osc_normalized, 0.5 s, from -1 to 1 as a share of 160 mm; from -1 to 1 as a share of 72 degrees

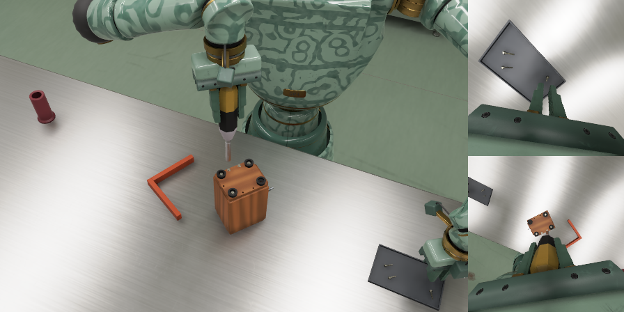R 477 -125 324, 13 5 -99, 38 -92 0, 33. L 596 329 34, 0 1 -100, -29 96 1, 12. Base. Camera 1066 -32 933, -62 -9 -78, -14 99 0

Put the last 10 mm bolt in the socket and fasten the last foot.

[0.000, 0.000, 0.000, 0.000, 0.000, 0.000, 1.00, -0.029, -0.013, -0.084, 0.000, 0.002, 0.006, 0.79, 0.000, 0.000, 0.000]
